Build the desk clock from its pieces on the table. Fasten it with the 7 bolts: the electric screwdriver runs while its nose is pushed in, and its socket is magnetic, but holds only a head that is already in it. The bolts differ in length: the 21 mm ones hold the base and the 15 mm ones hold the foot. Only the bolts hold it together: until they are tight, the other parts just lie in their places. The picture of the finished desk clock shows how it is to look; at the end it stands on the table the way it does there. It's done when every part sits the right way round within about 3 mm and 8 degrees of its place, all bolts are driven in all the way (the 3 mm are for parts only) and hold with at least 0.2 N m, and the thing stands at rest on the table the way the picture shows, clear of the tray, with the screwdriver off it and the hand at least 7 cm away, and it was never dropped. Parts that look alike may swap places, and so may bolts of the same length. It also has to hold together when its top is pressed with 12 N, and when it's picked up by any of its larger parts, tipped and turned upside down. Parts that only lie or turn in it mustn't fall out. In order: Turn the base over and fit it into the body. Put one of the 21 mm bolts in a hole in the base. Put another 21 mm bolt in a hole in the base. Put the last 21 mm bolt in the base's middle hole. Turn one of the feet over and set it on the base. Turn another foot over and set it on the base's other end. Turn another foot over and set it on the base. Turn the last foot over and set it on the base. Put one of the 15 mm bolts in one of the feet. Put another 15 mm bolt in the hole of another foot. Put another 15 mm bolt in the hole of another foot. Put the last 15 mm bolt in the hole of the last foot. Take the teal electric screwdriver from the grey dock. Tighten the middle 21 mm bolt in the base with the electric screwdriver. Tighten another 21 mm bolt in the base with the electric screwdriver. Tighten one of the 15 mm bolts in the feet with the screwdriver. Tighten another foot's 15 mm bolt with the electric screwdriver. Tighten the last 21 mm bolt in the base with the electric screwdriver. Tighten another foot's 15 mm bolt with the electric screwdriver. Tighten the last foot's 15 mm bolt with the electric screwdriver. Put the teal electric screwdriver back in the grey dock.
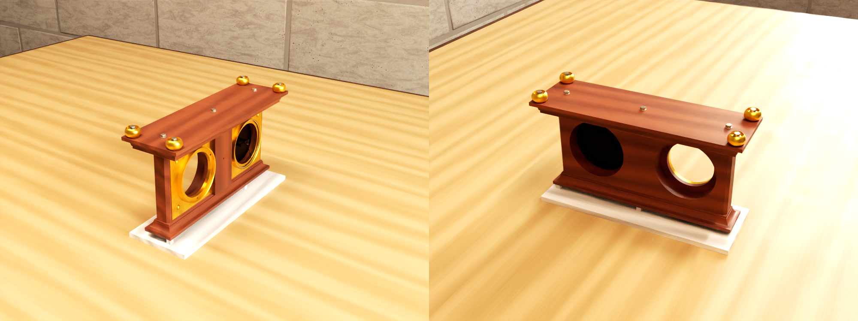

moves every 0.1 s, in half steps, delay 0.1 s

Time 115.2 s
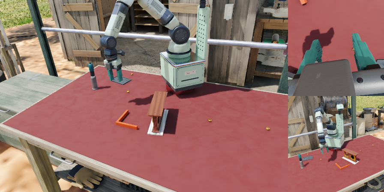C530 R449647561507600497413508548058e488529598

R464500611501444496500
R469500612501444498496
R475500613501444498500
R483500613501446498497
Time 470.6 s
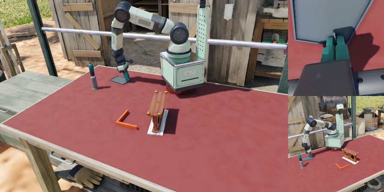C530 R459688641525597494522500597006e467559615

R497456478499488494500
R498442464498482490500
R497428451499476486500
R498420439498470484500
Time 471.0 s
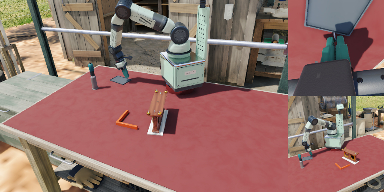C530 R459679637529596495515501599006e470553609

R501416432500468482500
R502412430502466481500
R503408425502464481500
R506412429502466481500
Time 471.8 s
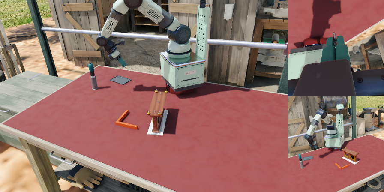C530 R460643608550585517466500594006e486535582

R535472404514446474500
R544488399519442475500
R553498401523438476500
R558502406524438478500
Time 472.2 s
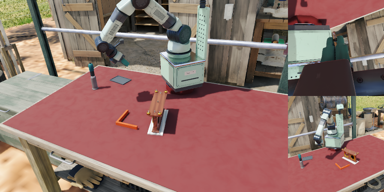C530 R467636588551572546433500574006e494535566

R563500411526438481500
R569498418529440485500e576526410
R574500423532438488500
R578500428531438491500
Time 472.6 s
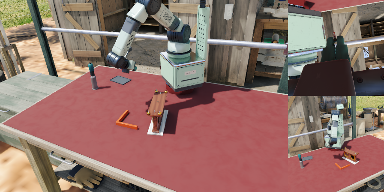C530 R481636569531554578407501537006e507540547

R583500435532438495500
R587500443533438499500
R586498453534438504500
R589498459532436507500
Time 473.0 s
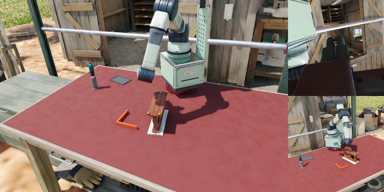C530 R498636555493532594400501492006e528546532

R591500468531436511500
R591504475530438514500
R584514482526442516500
R579524488523446517500e622562488
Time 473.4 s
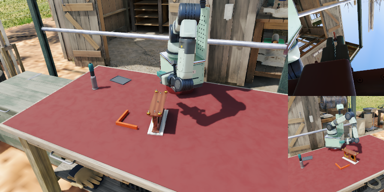C530 R517636548448508585415501448006e554554524

R564534493518456516500
R547538497513466511500
R533538501508478508500
R518530500503488505500
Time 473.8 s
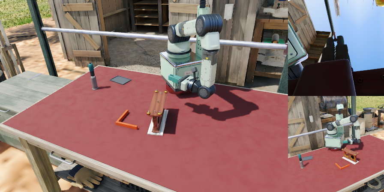C530 R531642546423490563437502422006e576567522

R508516500500494502500
hold
hold
hold
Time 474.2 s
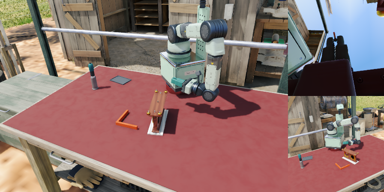C530 R533646546419487557442502419006e580573522

hold
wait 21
R498500499
R494500491
R490502482
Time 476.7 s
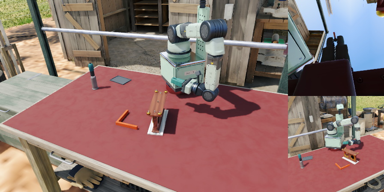C530 R533646546419488558442502419006e580572522

R480502468
R469504456
R464504451
R464506451
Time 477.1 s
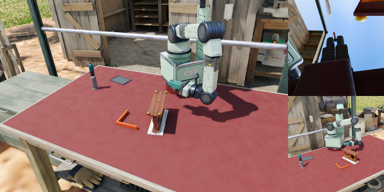C530 R528647538419488558441502419006e577574521

R471508462
R480510476
R489510488
R497508495
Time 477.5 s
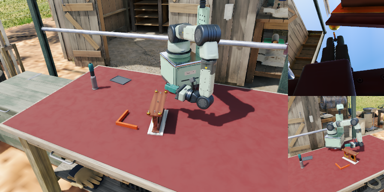C530 R523649531419488558442502419006e573577519

R500506500
R500506500
hold
R500502500
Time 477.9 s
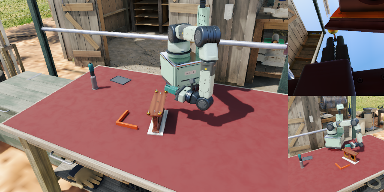C530 R522650531419488558442502419006e572578519

hold
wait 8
R500504500
R500508500
hold
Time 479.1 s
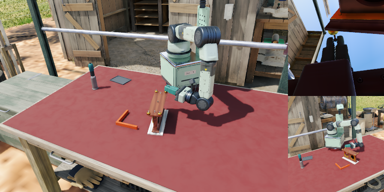C530 R522651531419488558442502419006e572579519

hold
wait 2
R500502500
R500504500
hold
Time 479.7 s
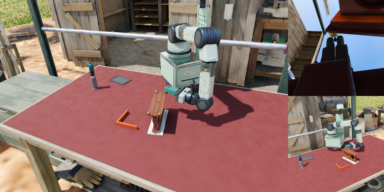C530 R522651531419488558442502419006e572580518

hold
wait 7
R500500500500500500515
R500500500500500500506
hold
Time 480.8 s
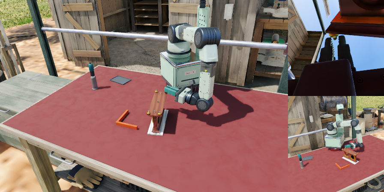C530 R522652531419488558442502419019e572580518

hold
hold
hold
hold
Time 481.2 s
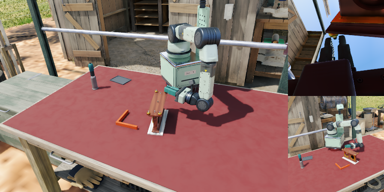C530 R522652531419488558442502419012e572580518

hold
hold
hold
hold
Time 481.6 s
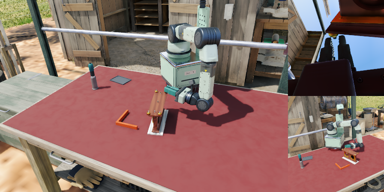C530 R522652531419488558442502419012e572580518

hold
hold
hold
hold
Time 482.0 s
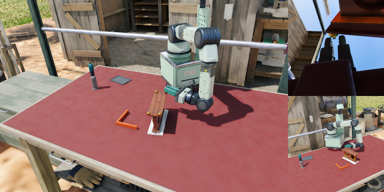C530 R522652531419488558442502419012e572580518

hold
hold
hold
hold
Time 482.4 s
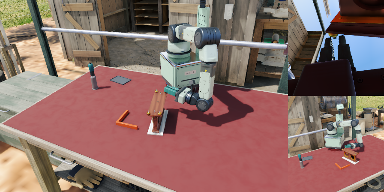C530 R522652531419488558442502419012e572580518

hold
hold
hold
hold
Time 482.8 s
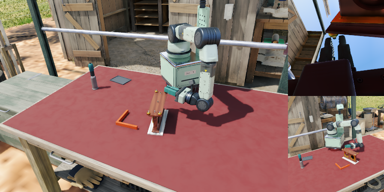C530 R522652531419488558442502419012e572580518

hold
hold
hold
hold
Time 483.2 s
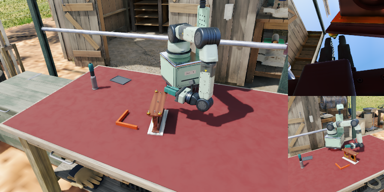C530 R522652531419488558442502419012e572580518

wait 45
R500494500
R500486500500502500500
R498476499
R491464498497504497504
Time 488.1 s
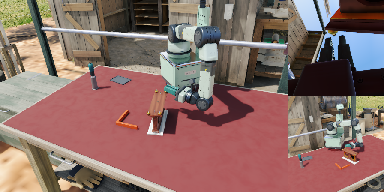C530 R522650531420488558441502419012e572579518

R481450496495508495500
R466442494492516492500
R451442491489524486500
R437454492484530483503
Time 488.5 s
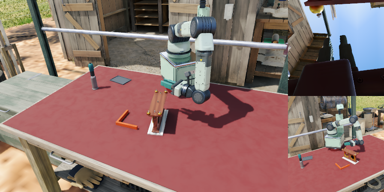C530 R517639530424495565435501424016e567568520

R424472493479534480500
R415486497477538481504
R410496503475538481500
R403500508472540484503
